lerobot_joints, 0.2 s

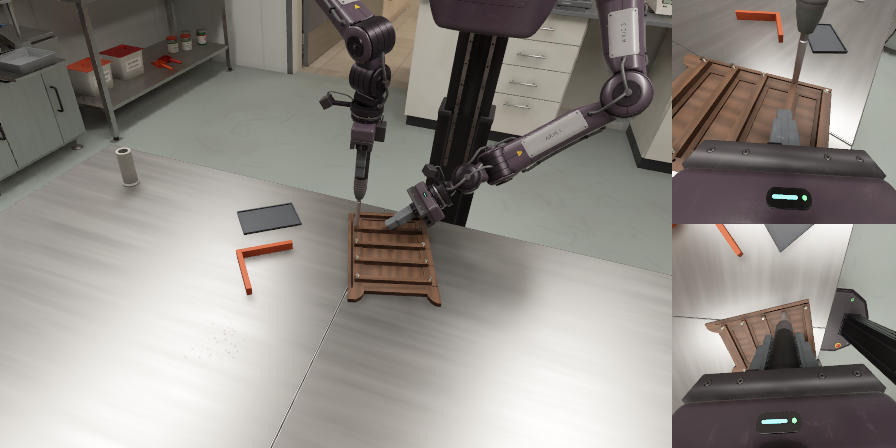R joints 91 41 -119 107 -63 -7 54, 415 -187 950, -1 -1 -100, -99 -16 1, 31. L joints 33 22 -101 75 13 -7 -135, 388 -106 795, 40 -72 -56, -87 -49 0, 0. Torso joints 874. Base. Camera 1320 39 1490, -76 -23 -60, -32 95 4
{"right_j1.pos": 90.9, "right_j2.pos": 41.4, "right_j3.pos": -119.2, "right_j4.pos": 106.5, "right_j5.pos": -62.6, "right_j6.pos": -7.2, "right_j7.pos": 53.8, "right_grip.pos": 28, "left_j1.pos": 32.6, "left_j2.pos": 21.6, "left_j3.pos": -100.9, "left_j4.pos": 75.0, "left_j5.pos": 12.5, "left_j6.pos": -7.4, "left_j7.pos": -134.7, "left_grip.pos": 0, "t1.pos": 873.7, "forward.pos": 0.0, "left.pos": 0.0, "turn_left.pos": 0.0}

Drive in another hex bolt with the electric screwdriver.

{"right_j1.pos": 90.6, "right_j2.pos": 41.4, "right_j3.pos": -119.3, "right_j4.pos": 106.4, "right_j5.pos": -62.2, "right_j6.pos": -7.7, "right_j7.pos": 53.8, "right_grip.pos": 0, "left_j1.pos": 32.4, "left_j2.pos": 21.0, "left_j3.pos": -101.1, "left_j4.pos": 73.6, "left_j5.pos": 11.3, "left_j6.pos": -8.2, "left_j7.pos": -134.4, "left_grip.pos": 0, "t1.pos": 872.7, "forward.pos": 0.0, "left.pos": 0.0, "turn_left.pos": 0.0}
